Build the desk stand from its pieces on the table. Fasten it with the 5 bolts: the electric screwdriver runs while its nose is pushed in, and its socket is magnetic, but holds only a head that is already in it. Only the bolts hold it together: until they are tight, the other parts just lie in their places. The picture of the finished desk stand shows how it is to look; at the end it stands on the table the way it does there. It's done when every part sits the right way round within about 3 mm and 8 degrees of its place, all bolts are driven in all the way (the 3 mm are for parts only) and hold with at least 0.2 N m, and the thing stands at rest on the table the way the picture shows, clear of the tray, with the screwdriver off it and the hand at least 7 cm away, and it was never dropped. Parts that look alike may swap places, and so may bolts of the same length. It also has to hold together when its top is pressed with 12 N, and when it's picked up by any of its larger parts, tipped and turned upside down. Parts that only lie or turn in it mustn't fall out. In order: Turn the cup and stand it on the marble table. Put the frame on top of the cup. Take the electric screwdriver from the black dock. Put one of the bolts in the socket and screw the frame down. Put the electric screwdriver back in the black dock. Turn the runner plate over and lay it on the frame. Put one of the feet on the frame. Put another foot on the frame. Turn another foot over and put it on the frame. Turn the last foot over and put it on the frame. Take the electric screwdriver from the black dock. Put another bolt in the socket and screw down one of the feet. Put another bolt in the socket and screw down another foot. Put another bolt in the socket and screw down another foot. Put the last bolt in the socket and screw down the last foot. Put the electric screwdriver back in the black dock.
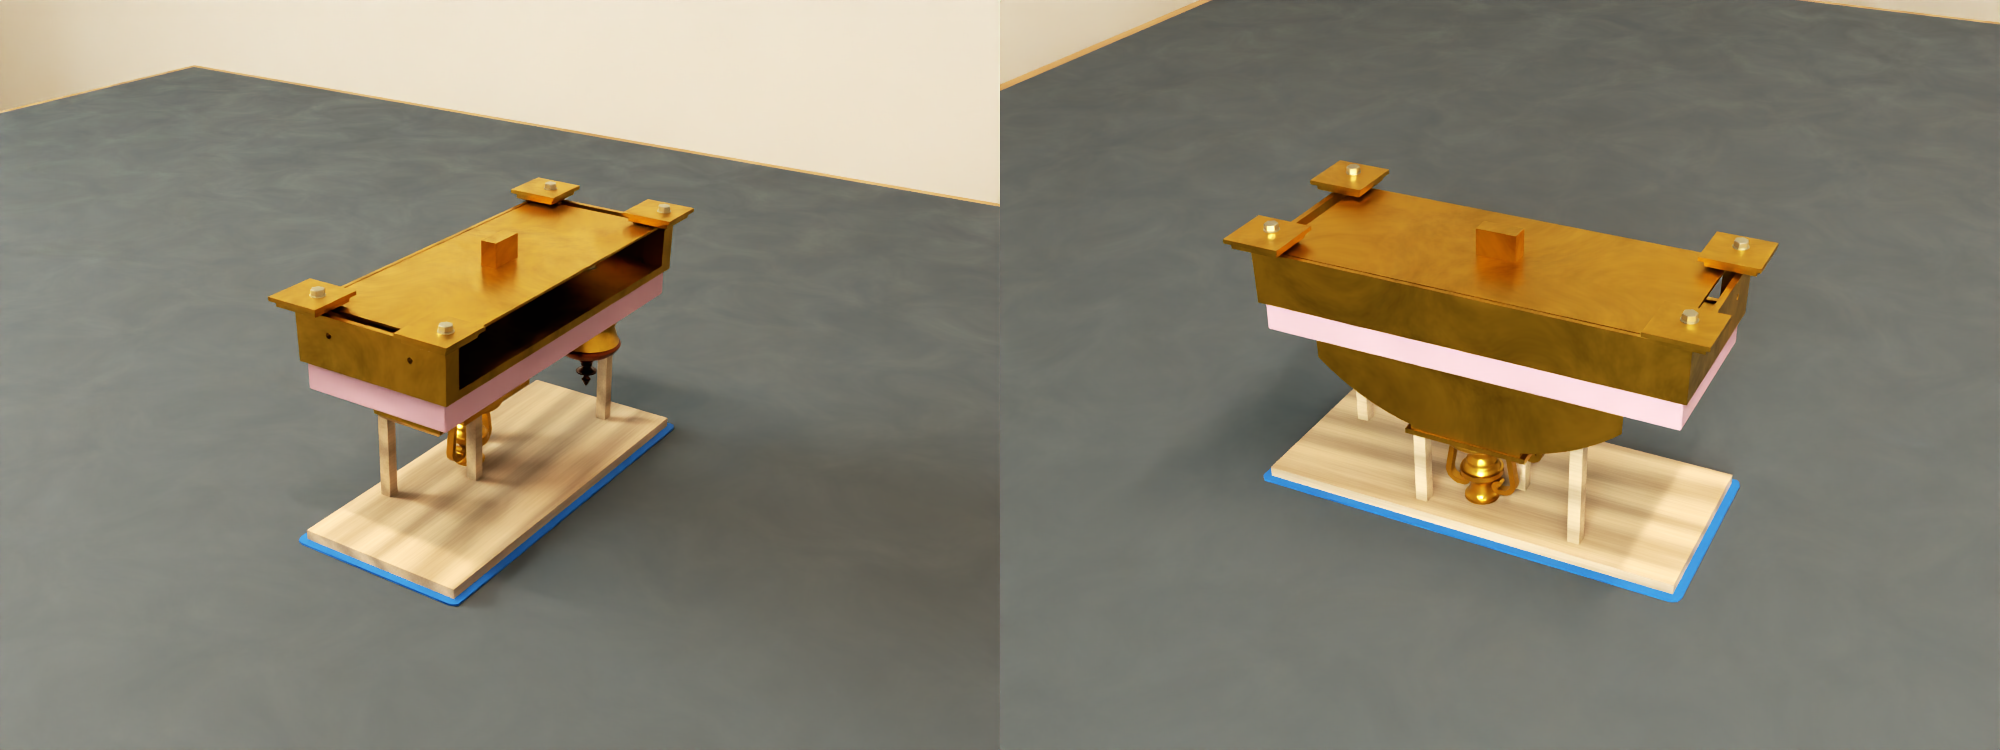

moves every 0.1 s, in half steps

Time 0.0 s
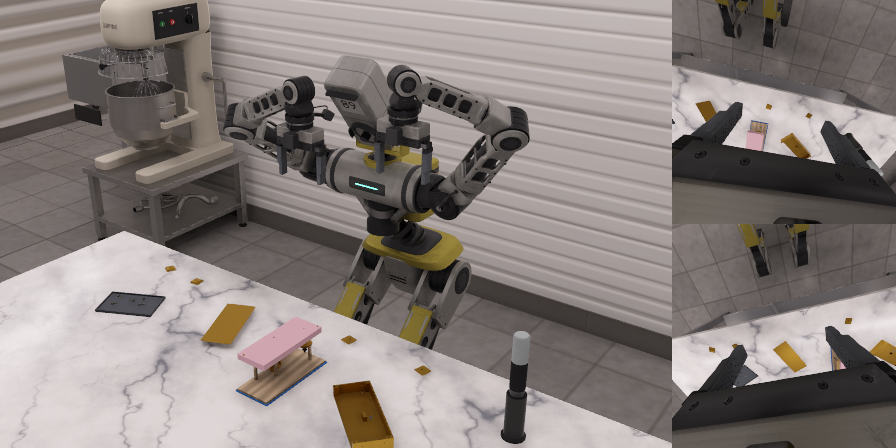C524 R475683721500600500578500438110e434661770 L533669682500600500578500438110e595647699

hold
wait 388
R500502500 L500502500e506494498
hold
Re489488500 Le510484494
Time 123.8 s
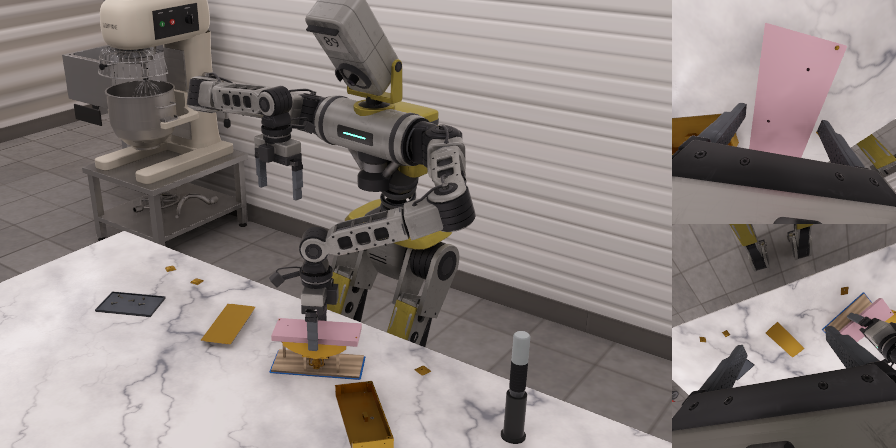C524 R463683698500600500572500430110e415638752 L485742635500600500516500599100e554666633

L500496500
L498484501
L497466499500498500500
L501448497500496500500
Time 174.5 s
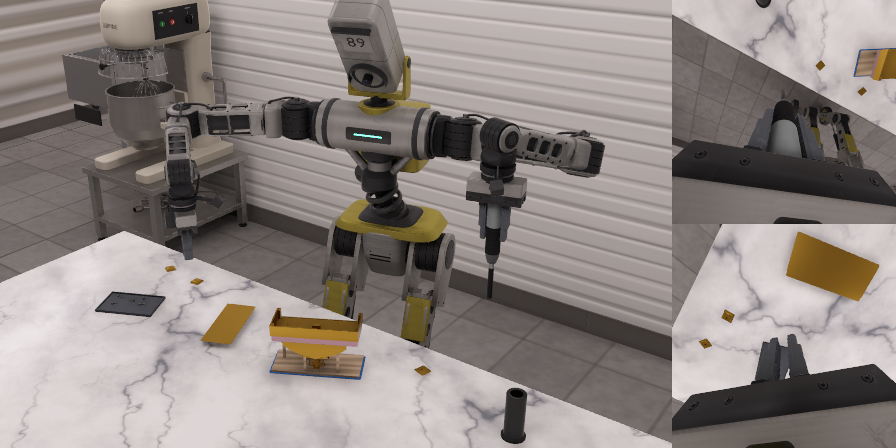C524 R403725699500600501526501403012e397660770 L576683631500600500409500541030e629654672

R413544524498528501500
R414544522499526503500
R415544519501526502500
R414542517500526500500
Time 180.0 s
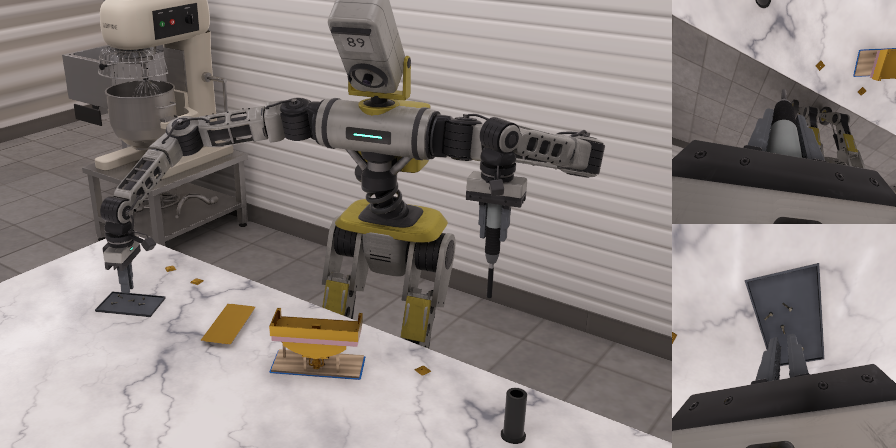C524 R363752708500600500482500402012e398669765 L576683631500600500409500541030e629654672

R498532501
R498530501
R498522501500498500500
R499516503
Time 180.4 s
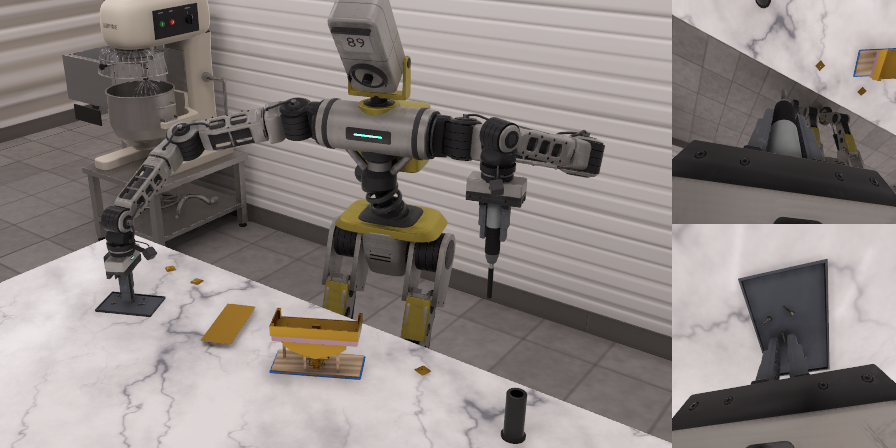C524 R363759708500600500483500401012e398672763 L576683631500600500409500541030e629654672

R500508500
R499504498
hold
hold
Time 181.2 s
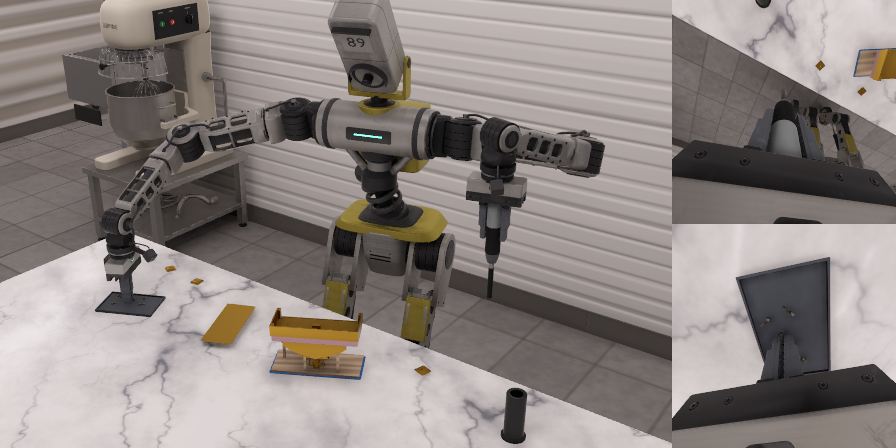C524 R363760708500600500484500401003e398672762 L576683631500600500409500541030e629654672

R500502500500500500497
hold
hold
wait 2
R500502500500500500505
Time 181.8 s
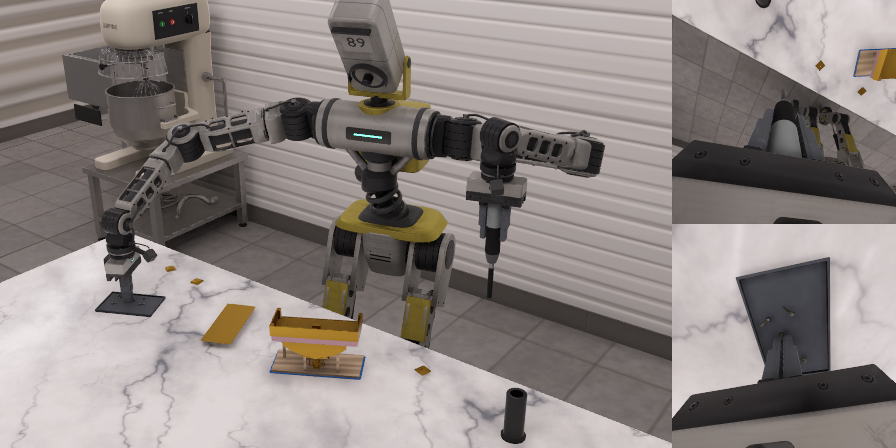C524 R363760708500600500484500401002e398672762 L576683631500600500409500541030e629654672

hold
hold
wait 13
R500500500 L496498501
R500490500 L487496505500502500500
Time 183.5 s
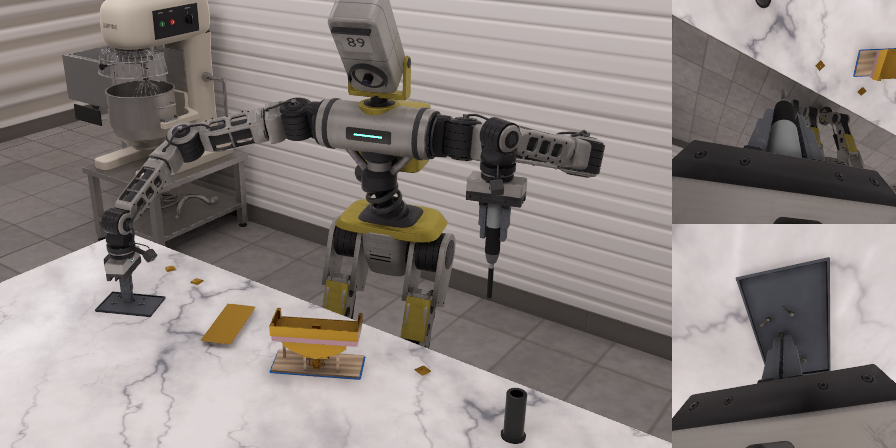C524 R363760708500600500484500401002e398672762 L576683631500600500409500541030e629654672

R502474499499500498500 L472496511500506500500
R513458495500500494500 L450494520500510500500
R532454489499500487500 L431494528500514500500
R564462477498498475500 L418494531500518500500
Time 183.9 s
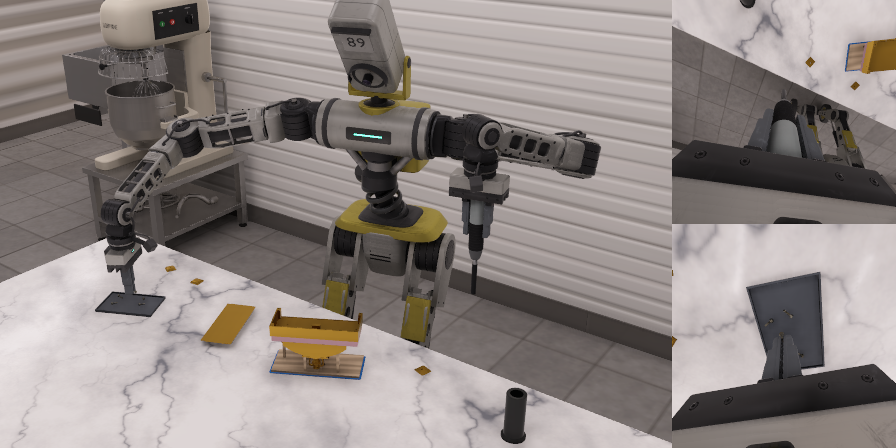C524 R366752707505600499484500401002e398669765 L566682635500600500412500547030e625653667

R586470468496498463500 L410496534500518500500
R597474463496498458500 L407496537500518500500
R600476464495498457500 L409496536500518500500e438482458
R602474463494500457500 L408496533501520502500e434470464
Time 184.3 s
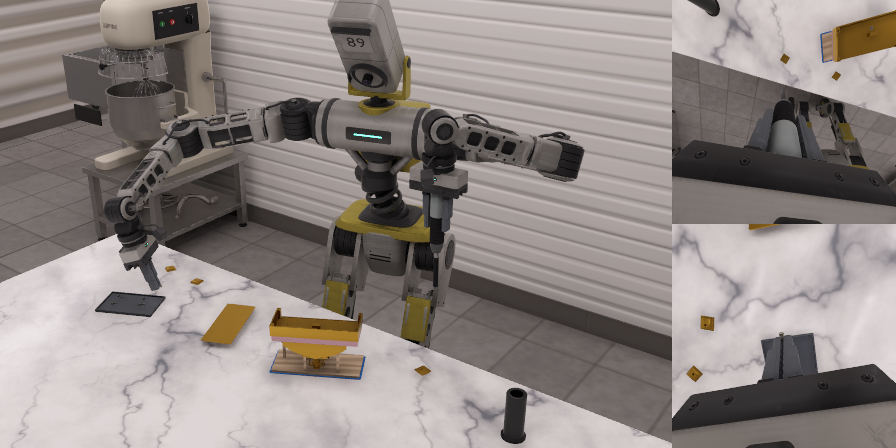C524 R386746700533594497486502401002e398670763 L546682643501600500419501559030e612650658

R602474463494500457500 L405494532501520502500e429464468
R599474467495498457500 L404492534500518500500
R596474466495498457500e504510479 L404492534500518500500
R594474466494498459500 L404494534501518502500
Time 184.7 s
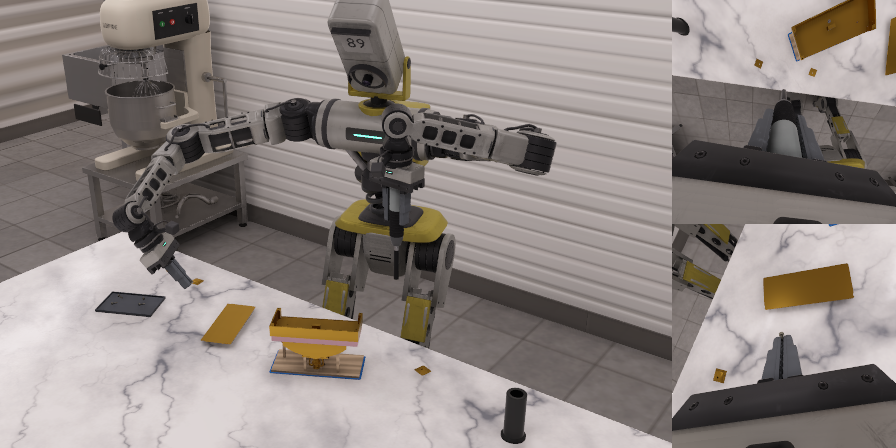C524 R408740692561579494487502401002e398673759 L525680650501600500429500570030e595644651

R595472464494498459500 L404494534501518502500
R596472466494500457500 L404496534498518501500
R597472468494500457500 L406496534498518501500
R597472468494500459500 L406496534500518500500
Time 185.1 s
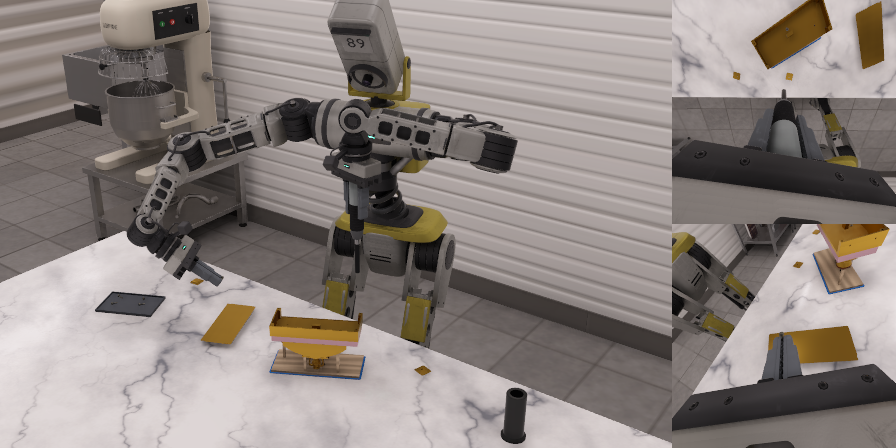C524 R426735685580560492488502401002e400677755 L507680657501600500438500578030e574641648

R594470466494500459500 L406496535501520502500
R592470465494500457500 L406496535501520502500
R590470466493500460500e518532469 L406496534499518503500
R579472471494500464500 L406494534498518501500
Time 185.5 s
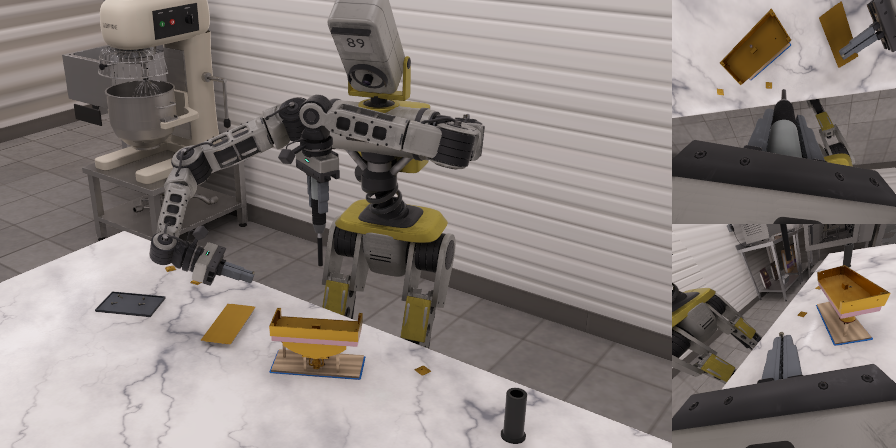C524 R449727677595528490489501401002e403685749 L484679665500600500451500587030e553639651

R564476477497500471500 L410492534500518500500
R545484482498500479500 L418492531500516500500
R530488488497500486500 L428494525499514503500
R517494493497500493500 L452500515499510503500
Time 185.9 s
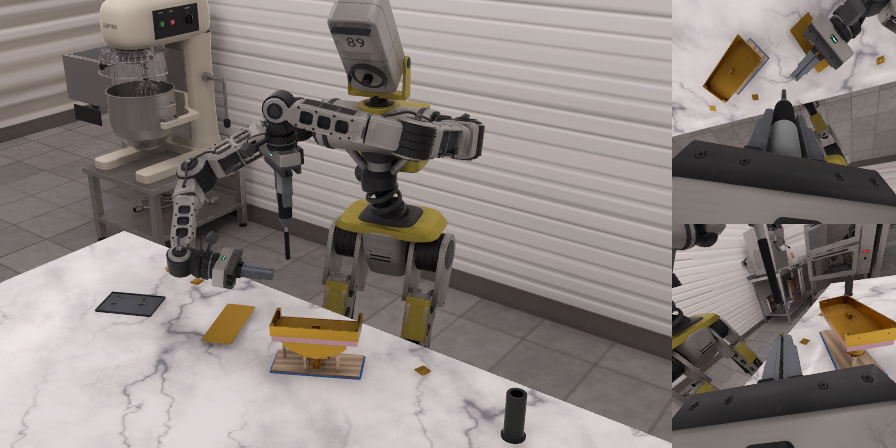C524 R460723673599512490489500401002e407690745 L466678672501600500462500593030e535638659

R509496496499500496500 L473506509
L491510504500502500500
R501500497 L499510503
hold
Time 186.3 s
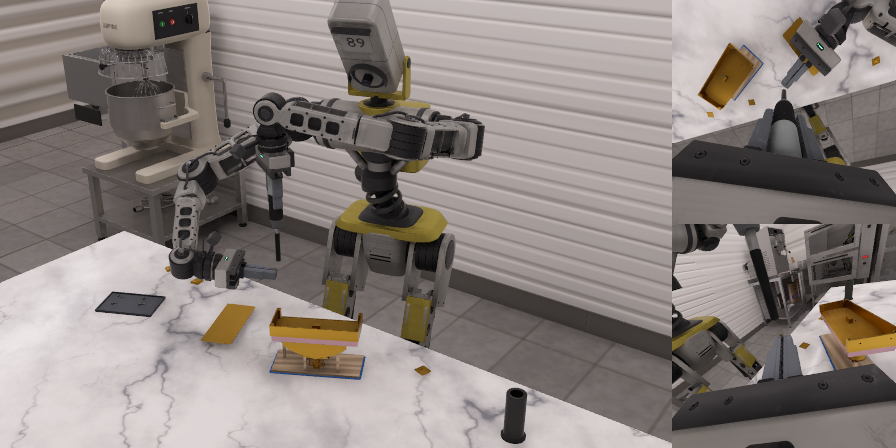C524 R461723672599510489489500401002e407690745 L462681673500600500465500594030e532639661

L500502500
L500500500
hold
hold
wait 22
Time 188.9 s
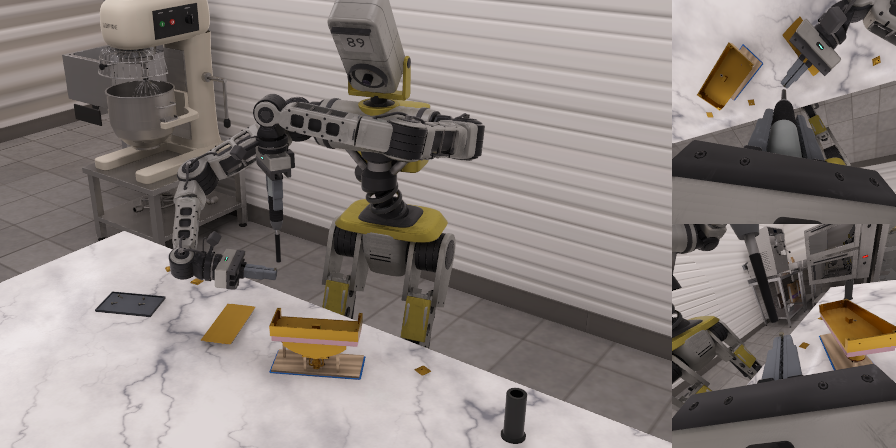C524 R461723672599510489489500401002e407690745 L462681673500600500464500593030e532639661

L497500499
L495504498
L492510497
L492512497
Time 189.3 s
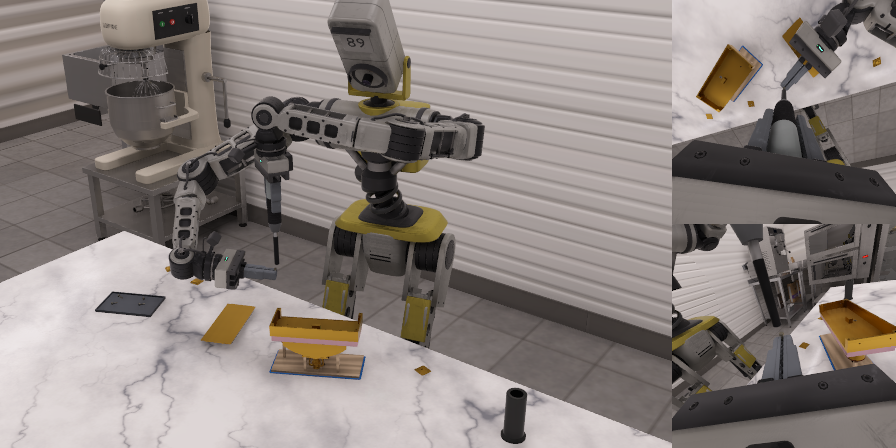C524 R461723672599510489489500401002e407690745 L461683673500600500464500593030e531640661

L494510496
R500498500 L497506499
L498504501
L500502500
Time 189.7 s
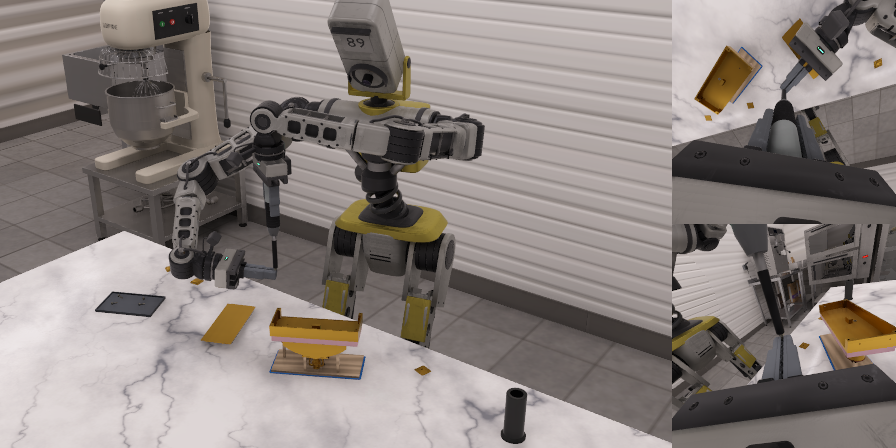C524 R461723672599510490489500401002e407690745 L460684672500600500464500593030e531641662

L500502500
L500506500
L500508500
R500498500499500498500 L500508500
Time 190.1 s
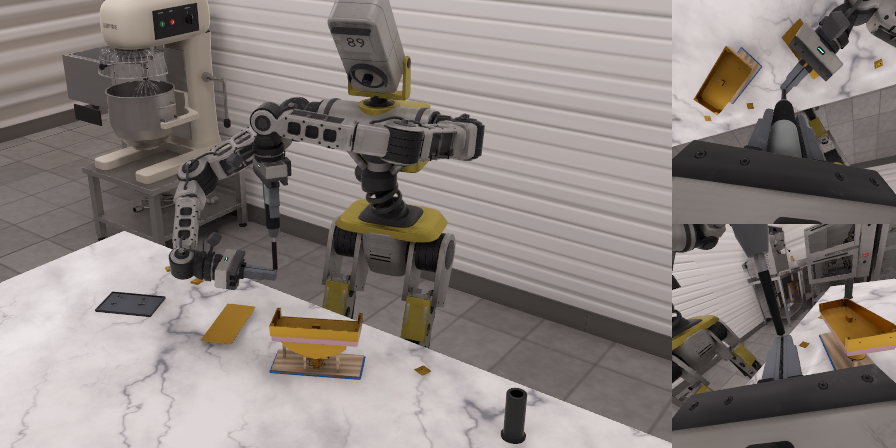C524 R461723672599511489489500401002e407690745 L460685672500600500464500593030e531641661

R500496500 L500508500
L500510500
L500512500
L500514500
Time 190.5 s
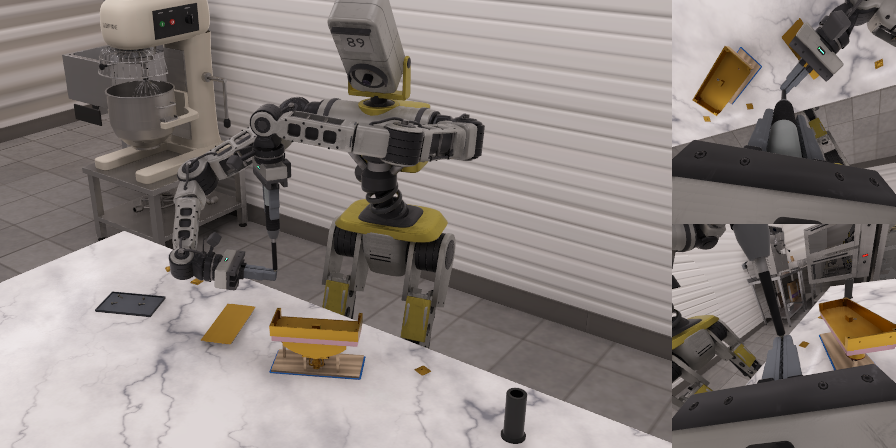C524 R461724672599510489489500401002e407690745 L460686672500600500464500593030e531642661

L500516500
hold
hold
hold
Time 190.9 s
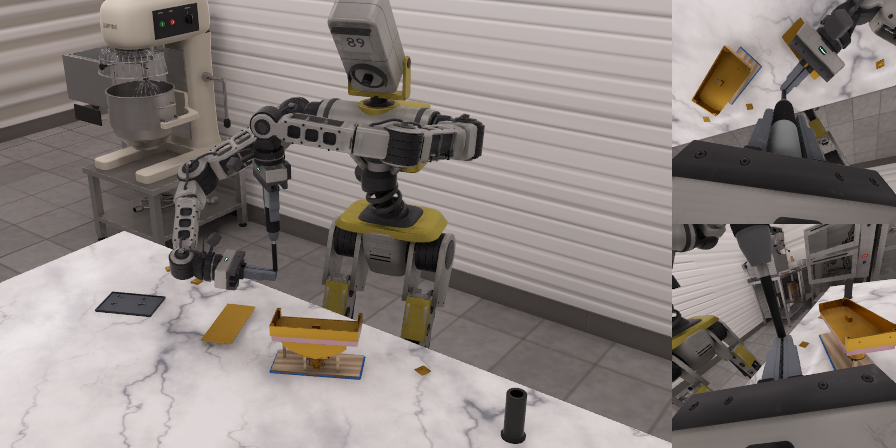C524 R461723672599510489489500401002e407690745 L460687672500600500464500593030e531642661

L501504502
R500494500499500498505 L500498500
L500494500
L500498500
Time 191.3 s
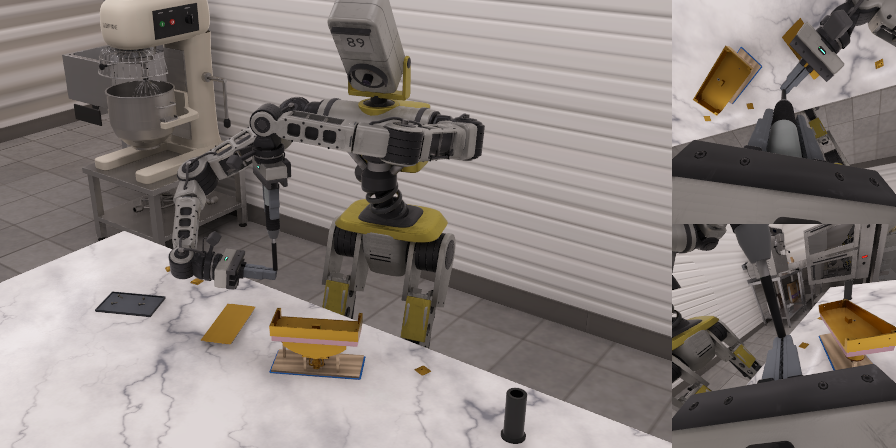C524 R461723672599510489489500401002e407690745 L460686672500600500464500593030e530642661

hold
hold
L500502500
hold
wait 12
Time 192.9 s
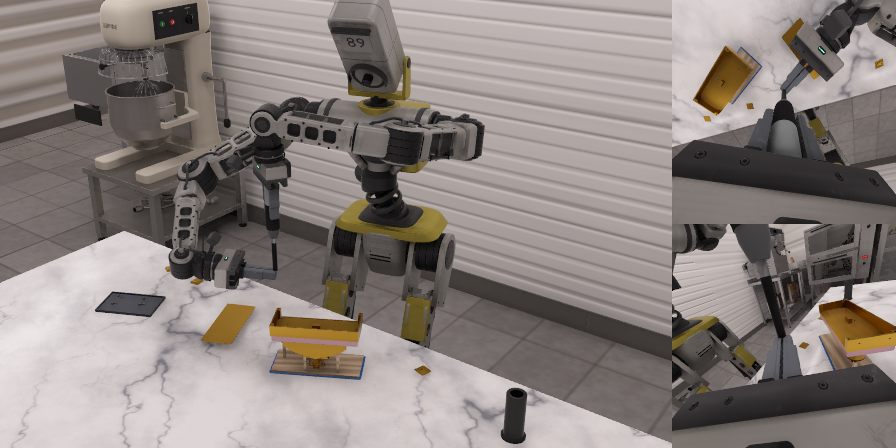C524 R461723672599510489489500401001e407690745 L460686672500600500464500593030e530642661

R501500502502500499515
hold
hold
R500500500
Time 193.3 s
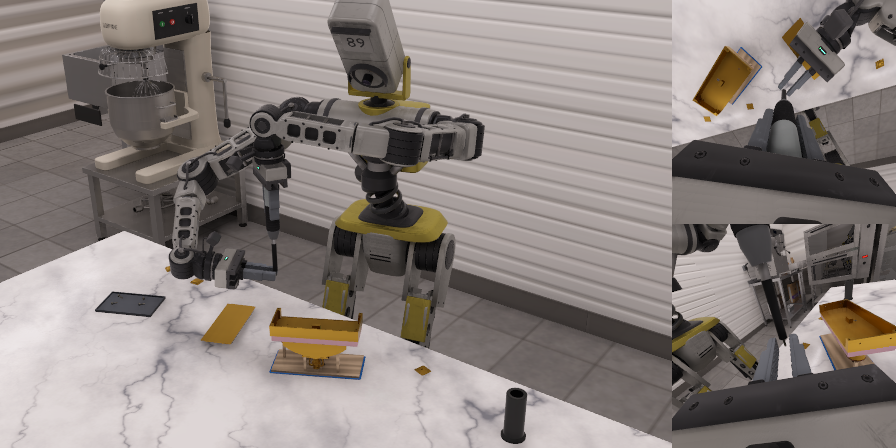C524 R461723672599510489489500401016e407690745 L460686672500600500464500593030e530642661

L500494500
L500482500
L500470500
L500464500
